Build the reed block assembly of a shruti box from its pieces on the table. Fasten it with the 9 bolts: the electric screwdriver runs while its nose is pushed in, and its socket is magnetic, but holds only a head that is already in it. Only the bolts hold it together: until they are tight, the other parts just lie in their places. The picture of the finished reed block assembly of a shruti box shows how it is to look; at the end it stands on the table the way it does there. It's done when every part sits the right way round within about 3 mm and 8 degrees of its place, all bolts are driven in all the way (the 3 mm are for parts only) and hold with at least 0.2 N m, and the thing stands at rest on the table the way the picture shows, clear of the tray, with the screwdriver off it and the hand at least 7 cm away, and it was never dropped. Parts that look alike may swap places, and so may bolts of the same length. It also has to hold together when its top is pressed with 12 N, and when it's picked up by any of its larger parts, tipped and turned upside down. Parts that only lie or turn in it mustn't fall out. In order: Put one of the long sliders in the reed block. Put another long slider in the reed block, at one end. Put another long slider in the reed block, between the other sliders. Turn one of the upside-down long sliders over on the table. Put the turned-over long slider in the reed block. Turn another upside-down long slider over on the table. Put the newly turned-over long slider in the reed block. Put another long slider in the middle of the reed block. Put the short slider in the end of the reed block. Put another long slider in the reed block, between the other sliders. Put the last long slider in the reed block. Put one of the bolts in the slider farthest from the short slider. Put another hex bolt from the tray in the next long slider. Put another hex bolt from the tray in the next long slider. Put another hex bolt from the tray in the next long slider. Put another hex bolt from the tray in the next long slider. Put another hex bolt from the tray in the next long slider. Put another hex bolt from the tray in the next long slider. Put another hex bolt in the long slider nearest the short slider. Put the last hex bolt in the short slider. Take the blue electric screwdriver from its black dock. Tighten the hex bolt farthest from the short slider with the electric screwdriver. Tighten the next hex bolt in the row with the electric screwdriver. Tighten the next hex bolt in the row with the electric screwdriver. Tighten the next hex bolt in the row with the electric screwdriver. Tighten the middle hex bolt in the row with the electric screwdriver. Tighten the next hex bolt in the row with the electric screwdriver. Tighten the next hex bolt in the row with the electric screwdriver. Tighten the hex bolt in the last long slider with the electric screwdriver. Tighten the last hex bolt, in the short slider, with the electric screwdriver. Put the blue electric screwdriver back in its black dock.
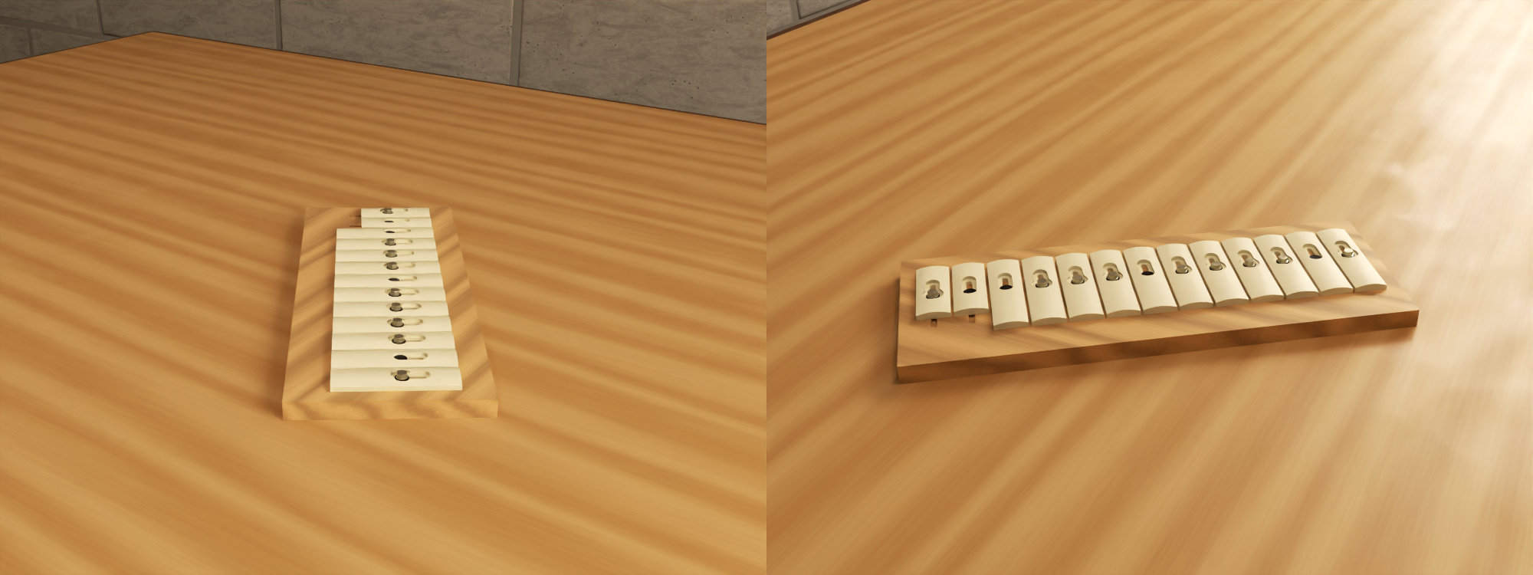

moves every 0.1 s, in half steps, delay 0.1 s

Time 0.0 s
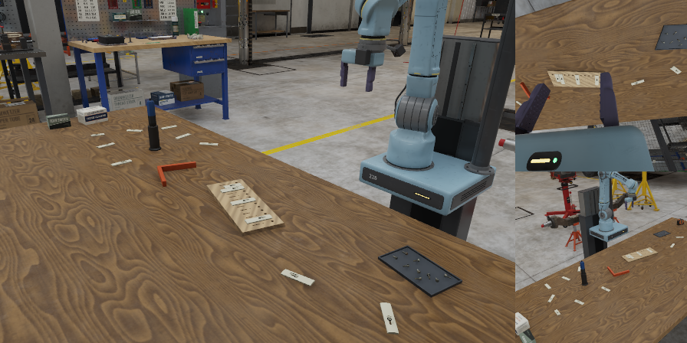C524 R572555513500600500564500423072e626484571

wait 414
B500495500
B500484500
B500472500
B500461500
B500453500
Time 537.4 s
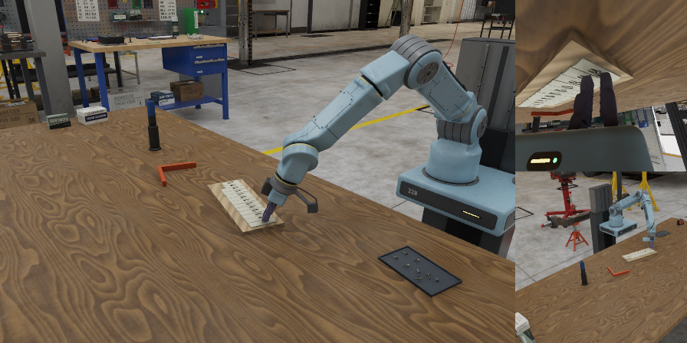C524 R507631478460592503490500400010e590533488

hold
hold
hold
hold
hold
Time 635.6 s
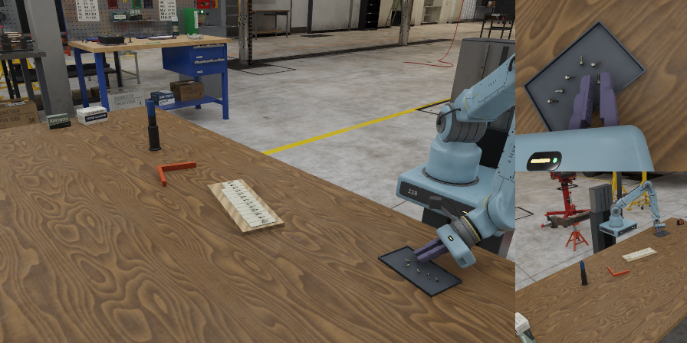C524 R593635443419558500500501600010e649527464

hold
R500502500500500500496
hold
hold
R500502500500500500497
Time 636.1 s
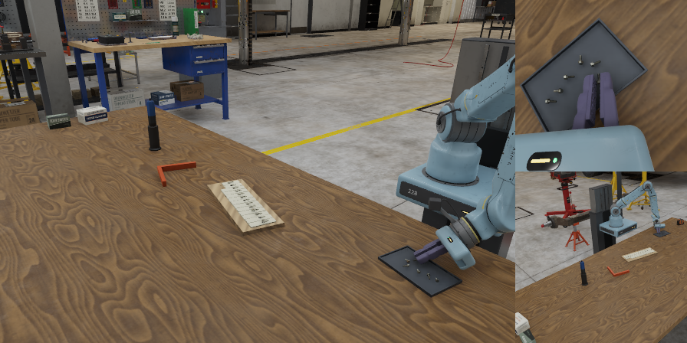C524 R593635443419558500500500600007e649528463

hold
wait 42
R500500500
R500496500
R498486501
R495474504500502497500
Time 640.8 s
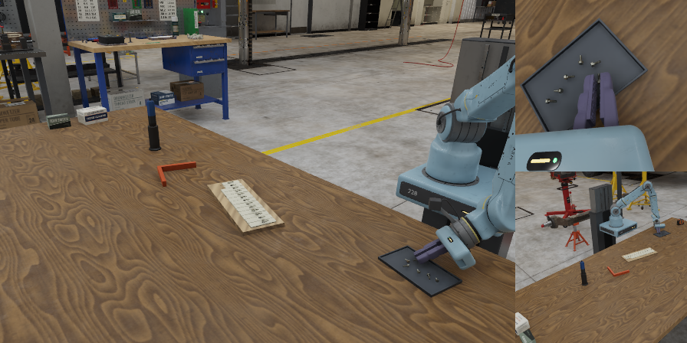C524 R593635443419558500500500600006e649527463

R483462510501508492500
R463454520498514484500
R445454530496518478500
R436462535498520474500
R431470538497522472500
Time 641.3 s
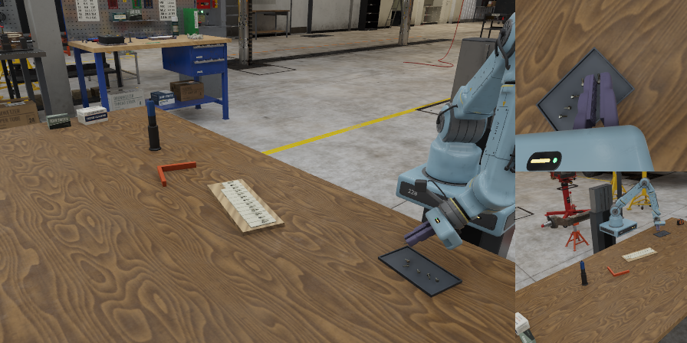C524 R585625448426567507509501600006e641517473

R431476541494524472500
R431480541491524472500
R430484539491524472500
R431488541491524472500
R432490543490524473500
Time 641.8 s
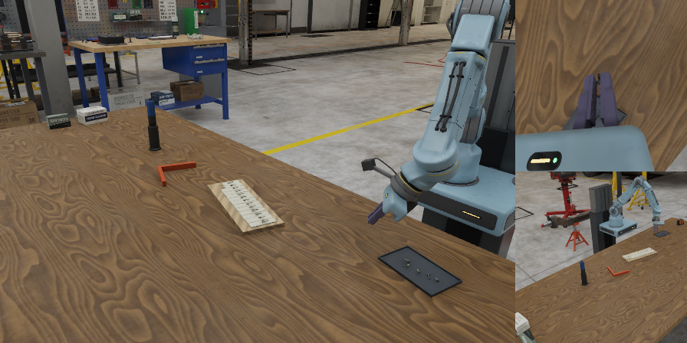C524 R566619458449584516531500595006e620509489

R432492543488524474500
R429494542487524475500
R431496541487522475500
R431498541484522475500
R431500541482524476500
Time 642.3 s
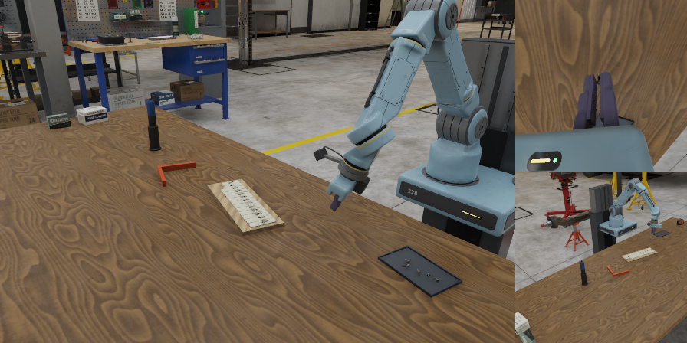C524 R547616470475596515552500586006e600511505

R431500541483524477500
R431502541482522479500
R429506542480524480500
R432508543480524480500
R434510541480522480500
